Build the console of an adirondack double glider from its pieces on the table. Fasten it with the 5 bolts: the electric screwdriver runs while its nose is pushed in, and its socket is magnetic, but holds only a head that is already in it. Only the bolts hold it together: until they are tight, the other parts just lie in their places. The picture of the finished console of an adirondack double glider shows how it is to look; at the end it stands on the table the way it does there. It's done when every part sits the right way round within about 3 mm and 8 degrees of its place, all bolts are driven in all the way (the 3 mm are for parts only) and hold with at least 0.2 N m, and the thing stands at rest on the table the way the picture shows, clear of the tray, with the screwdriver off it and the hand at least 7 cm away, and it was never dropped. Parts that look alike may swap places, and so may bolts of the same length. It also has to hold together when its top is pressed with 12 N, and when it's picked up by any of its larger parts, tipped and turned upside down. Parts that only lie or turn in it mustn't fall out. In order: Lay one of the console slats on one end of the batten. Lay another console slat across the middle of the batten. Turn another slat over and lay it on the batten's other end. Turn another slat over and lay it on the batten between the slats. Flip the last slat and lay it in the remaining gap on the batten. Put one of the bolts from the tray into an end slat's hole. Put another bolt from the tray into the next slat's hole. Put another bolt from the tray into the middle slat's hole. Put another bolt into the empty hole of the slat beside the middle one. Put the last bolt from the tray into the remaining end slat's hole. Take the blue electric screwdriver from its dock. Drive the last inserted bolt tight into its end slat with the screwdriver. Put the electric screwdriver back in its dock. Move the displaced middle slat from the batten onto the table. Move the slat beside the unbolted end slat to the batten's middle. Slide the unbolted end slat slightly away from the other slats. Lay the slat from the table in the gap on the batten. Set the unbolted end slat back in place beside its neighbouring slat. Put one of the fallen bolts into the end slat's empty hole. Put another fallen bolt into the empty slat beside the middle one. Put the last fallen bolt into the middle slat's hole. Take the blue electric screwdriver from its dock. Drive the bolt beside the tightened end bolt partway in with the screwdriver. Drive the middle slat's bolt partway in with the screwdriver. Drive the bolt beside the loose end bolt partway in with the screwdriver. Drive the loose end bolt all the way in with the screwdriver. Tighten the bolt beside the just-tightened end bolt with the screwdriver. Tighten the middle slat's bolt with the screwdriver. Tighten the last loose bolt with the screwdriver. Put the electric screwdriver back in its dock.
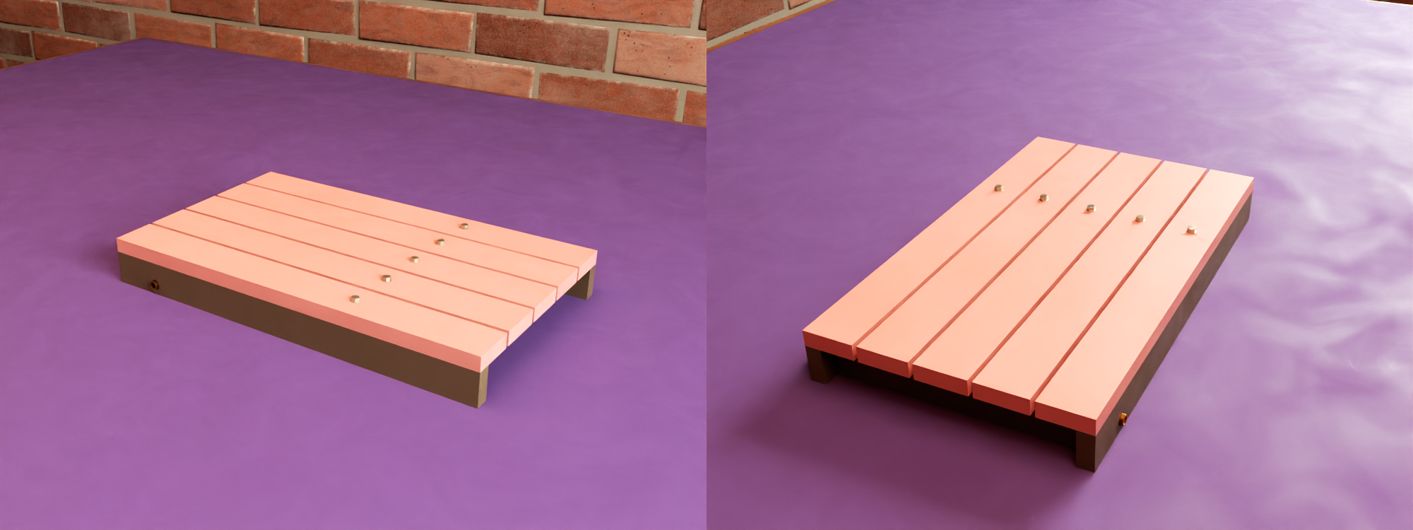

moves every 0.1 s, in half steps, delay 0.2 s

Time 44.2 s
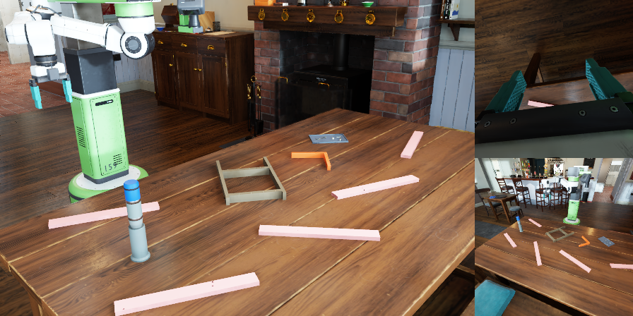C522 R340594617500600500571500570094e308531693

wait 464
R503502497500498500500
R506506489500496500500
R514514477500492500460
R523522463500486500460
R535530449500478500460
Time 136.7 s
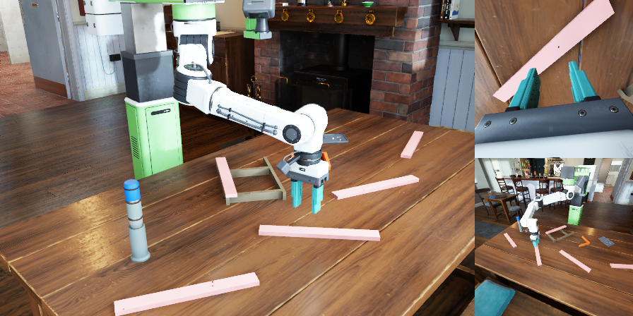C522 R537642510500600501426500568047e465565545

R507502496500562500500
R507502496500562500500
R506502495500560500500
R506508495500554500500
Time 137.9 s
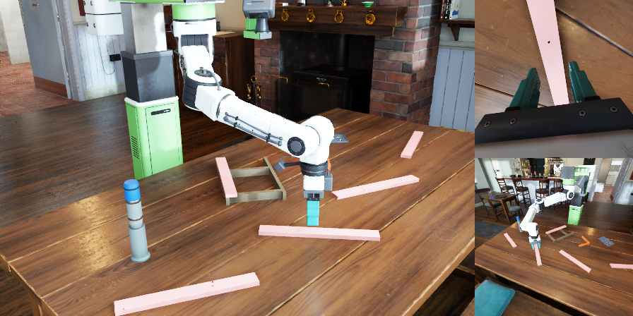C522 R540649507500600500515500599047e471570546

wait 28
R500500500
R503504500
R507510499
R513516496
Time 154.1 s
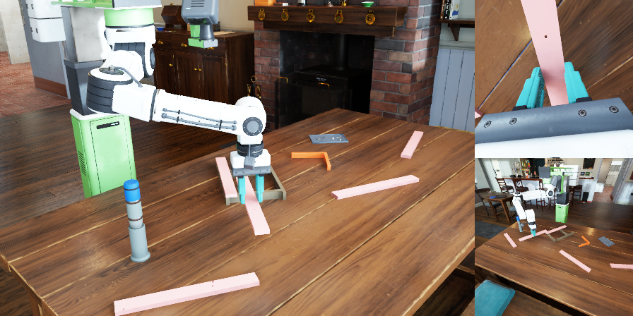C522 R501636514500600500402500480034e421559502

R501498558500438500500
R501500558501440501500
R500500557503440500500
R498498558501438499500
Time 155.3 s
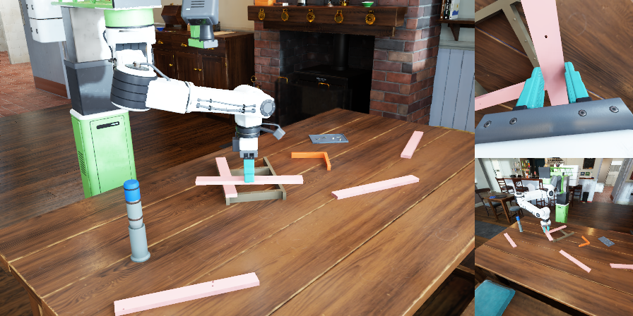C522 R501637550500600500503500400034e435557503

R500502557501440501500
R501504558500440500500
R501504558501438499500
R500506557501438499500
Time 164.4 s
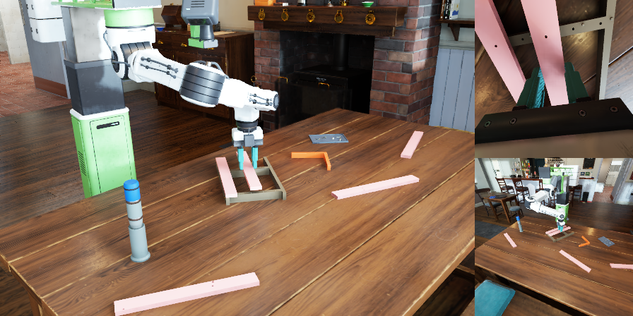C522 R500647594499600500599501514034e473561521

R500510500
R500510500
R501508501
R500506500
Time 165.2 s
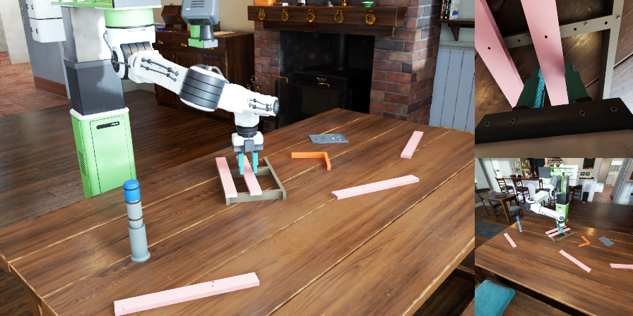C522 R500651594499600500599501514034e473563521

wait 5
R500500500500500500514
R500500500500500500508
hold
hold
hold
hold
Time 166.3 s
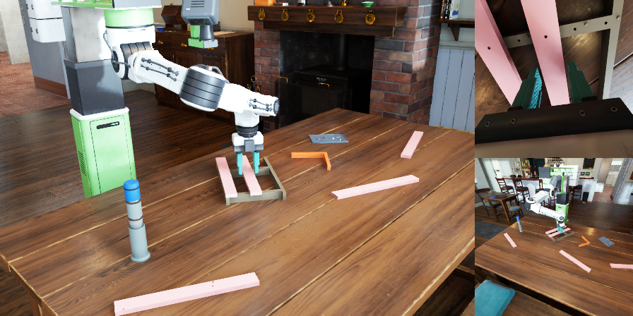C522 R500651594499600500599501514047e473563521

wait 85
R500496500
R500490500
R499482499500502500500
R498474491500508500500
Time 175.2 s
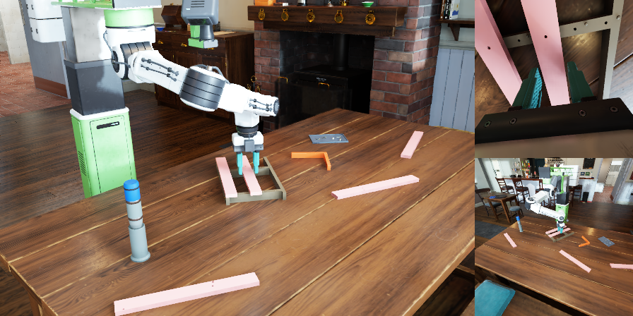C522 R500651594499600500599501514042e473563521

R495468480500516500505
R492470461500526500500
R491474446500538500500
R489482431500550500500
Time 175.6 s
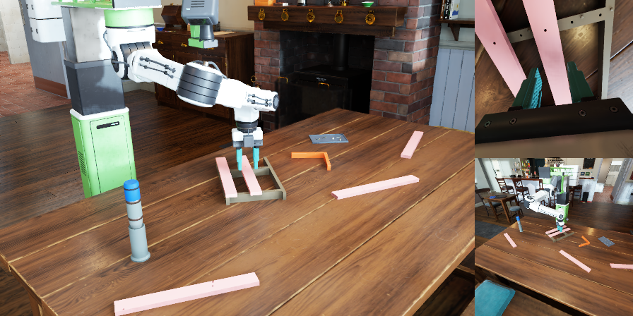C522 R500645591499600500600501508042e471560519

R488488422500558500500
R489490416500562500500
R489492416500562500500
R487492417500562500500
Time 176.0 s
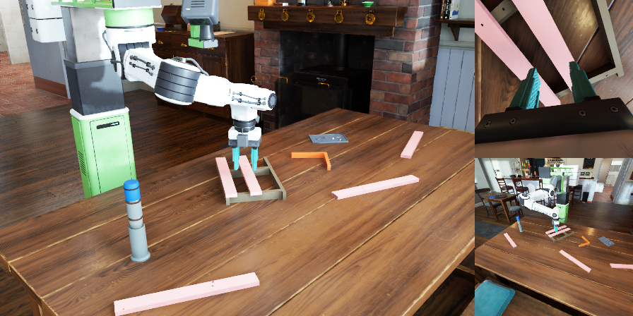C522 R498641577499600500596501473047e457556511

R486492416500562500500
R484492417499562501500
R484494420499560501500
R481494420500560500500
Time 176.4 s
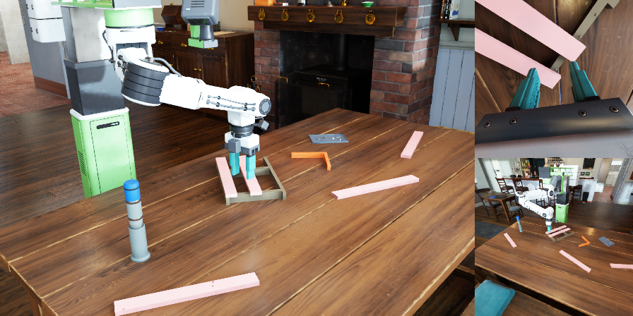C522 R496640559500600501574501433047e440554504

R477492421500562500500
R476492422500562500500
R477494424499560499500
R476496422497560500500
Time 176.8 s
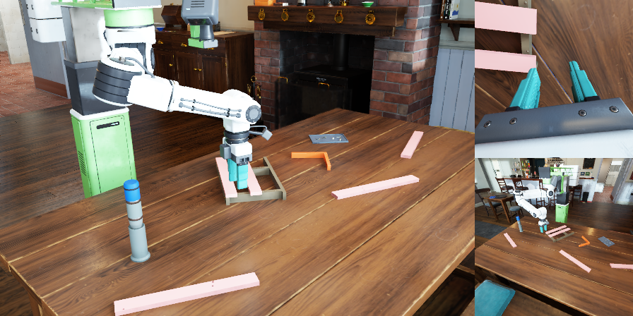C522 R492638542499600501536501407047e425553502

R474496424499562501500
R474496424500562500500
R473496425500562500500
R471498426500560500500
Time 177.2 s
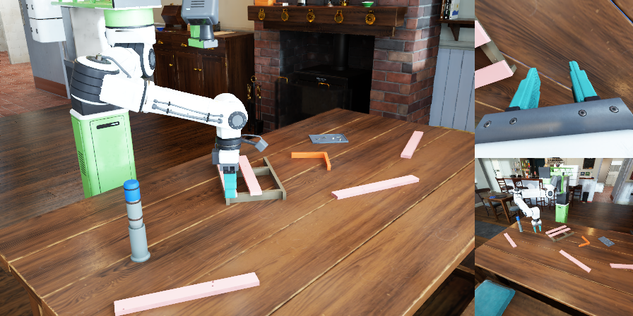C522 R487637525500600500491500400047e413552501

R468500429500560500500
R465500429500562500500
R464500427500562500500
R460500426500560500500e461508508
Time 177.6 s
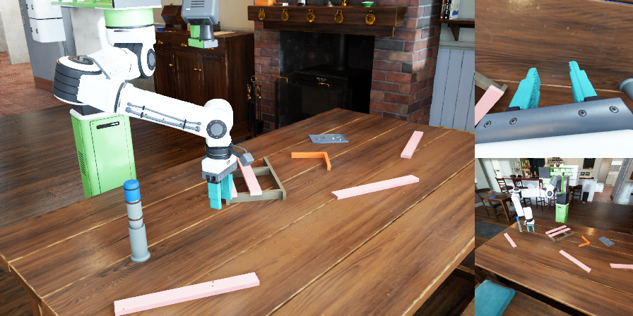C522 R481637509500600501448501415047e403552502

R457500426499560501500
R457500428499562501500
R457500431500562500500
R455504433500562500500
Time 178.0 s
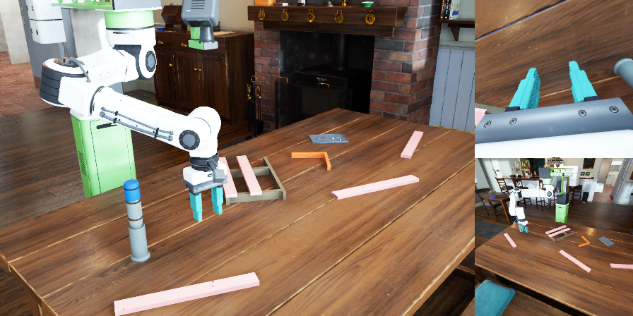C522 R472637493500600501415501447047e395553504

R454504434500560500500
R452506435499560501500
R450508435499562501500
R448508436499562499500
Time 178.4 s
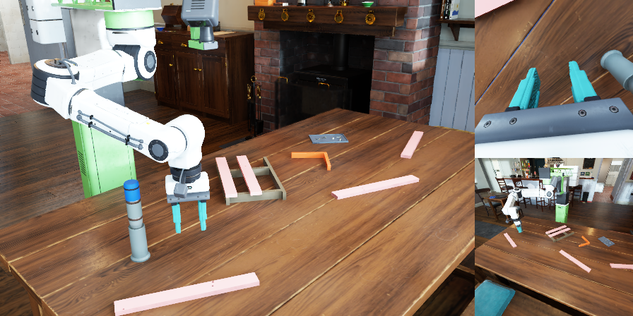C522 R463637479500600501400500490047e389554505

R447506435499560499500
R445506433499560501500
R447508435499562501500
R447508438500562500500
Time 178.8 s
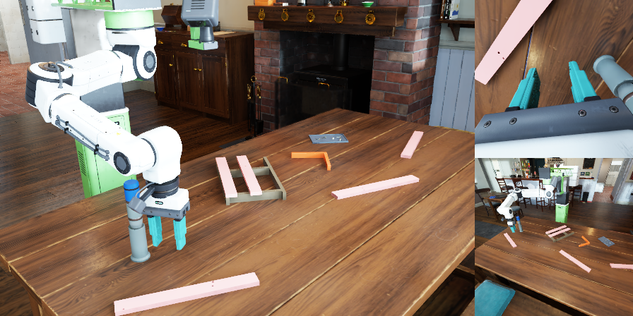C522 R452639465501600501406500535047e385556506

R445506439500560500500
R444508440500560500500
R445510442499558501500
R452518449499550501500
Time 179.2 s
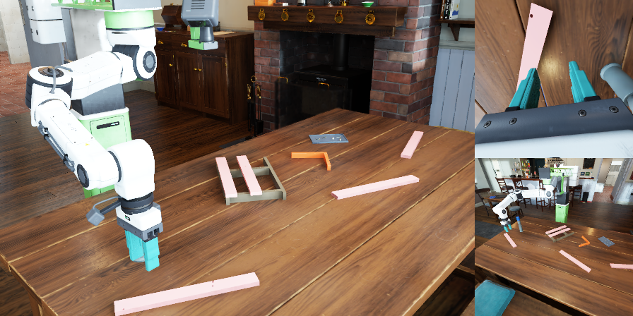C522 R441641451500600501432500573047e385559507

R464524460499540501500
R475528472500528500500
R487528485499516499500
R495524494497508500500
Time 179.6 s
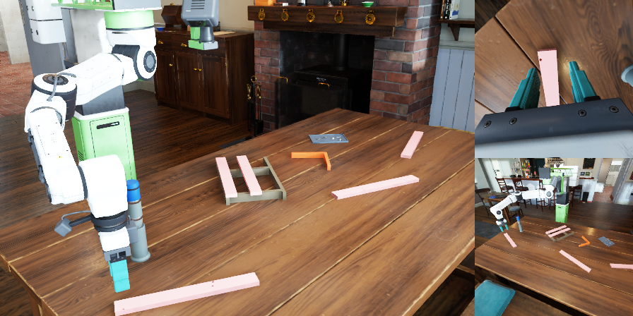C522 R430645440500600501464499593047e388563506

R499516499
R500508500
hold
hold
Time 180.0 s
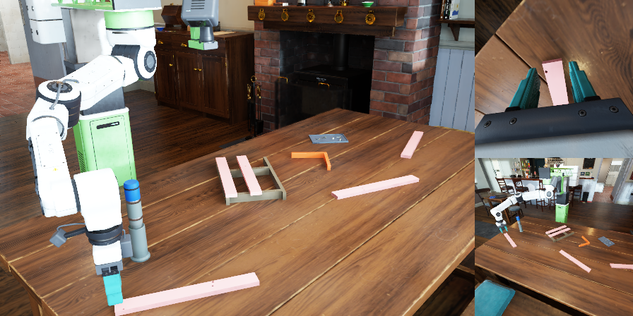C522 R429650438500600500472500596047e389567506

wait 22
R499502499
R499508499
R500516497
R500526497
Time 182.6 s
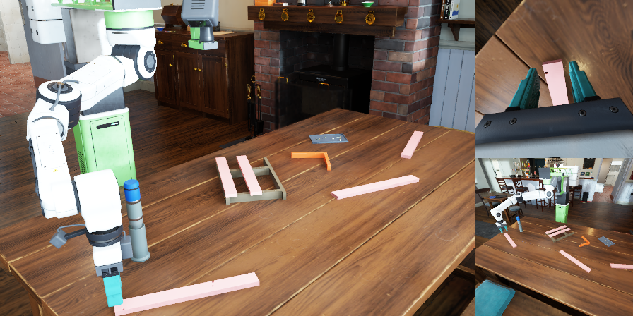C522 R429650438500600500471500596047e389567506

R500532497
R500530500
R500522500
R499516501
